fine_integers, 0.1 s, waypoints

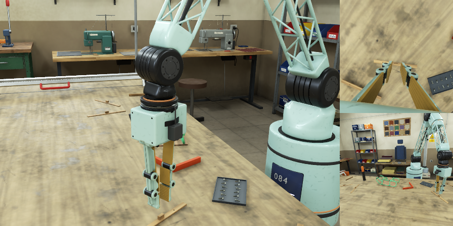R 696 -48 73, -1 0 -100, -99 -14 1, 32. Base. Camera 1216 564 547, -64 -71 -30, -74 67 1
69555,-4770,7320,23648,-20601,-115,3240,0,0,0

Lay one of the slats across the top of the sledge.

69555,-4770,7220,23765,-20424,-183,3242,1,0,8
